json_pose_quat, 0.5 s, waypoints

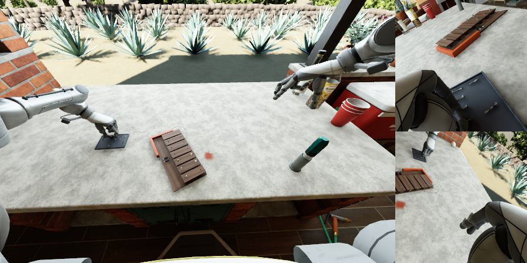R 539 -378 281, 0 0 -100, 64 77 0, 104, tips 9 -10 133, 26 112 135, 7 112 136, -11 43 71. L 637 446 7, -15 -1 -99, -8 100 0, 0, tips 19 -44 122, 20 -56 123, 7 -47 73, -11 -45 65. Base. Camera 135 -4 553, 69 -3 -72, -4 -100 0
{"right": {"position": [0.539, -0.378, 0.281], "rotation": [0.001, -0.342, -0.940, 0.001], "gripper": 0.104, "thumb": [0.009, -0.010, 0.133], "index": [0.026, 0.112, 0.135], "middle": [0.007, 0.112, 0.136], "ring": [-0.011, 0.043, 0.071]}, "left": {"position": [0.637, 0.446, 0.007], "rotation": [0.078, 0.040, -0.996, 0.002], "gripper": 0.000, "thumb": [0.019, -0.044, 0.122], "index": [0.020, -0.056, 0.123], "middle": [0.007, -0.047, 0.073], "ring": [-0.011, -0.045, 0.065]}, "base": [0.000, 0.000, 0.000]}

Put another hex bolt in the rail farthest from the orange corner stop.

{"right": {"gripper": 0.103, "thumb": [0.009, -0.010, 0.134], "ring": [-0.011, 0.043, 0.070]}, "left": {"position": [0.633, 0.438, 0.035], "rotation": [0.092, 0.037, -0.995, -0.020], "thumb": [0.018, -0.046, 0.121], "index": [0.020, -0.055, 0.123]}}
